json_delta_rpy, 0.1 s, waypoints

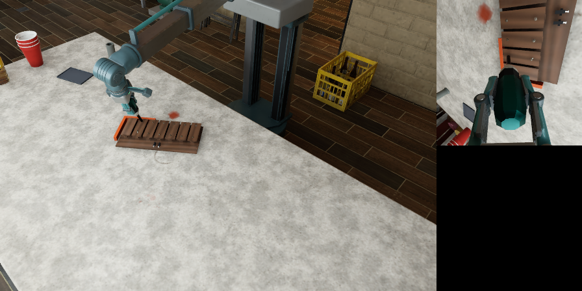R 927 158 151, -37 -27 -89, 71 53 -46, 33. Base. Camera 1465 1122 936, -52 -51 -68, -70 72 0

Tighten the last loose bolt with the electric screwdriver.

{"arm": {"position": {"x": 0.0, "y": 0.0, "z": 5.4}, "rotation": {"roll": 0.4, "pitch": -0.4, "yaw": 0.1}, "grip": 0.16}, "base": {"forward": 0.0, "left": -0.6, "turn_left": 0.0}}
